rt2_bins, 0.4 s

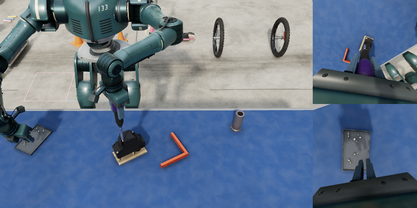R 500 -267 59, -27 19 -94, 17 97 15, 9. L 563 147 302, 1 1 -100, -79 -62 -1, 35. Base. Camera 1233 290 1035, -69 -1 -72, 0 100 -1

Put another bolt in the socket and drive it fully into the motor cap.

0 138 104 124 103 89 160 233 128 128 128 128 128 128 255 128 128 128
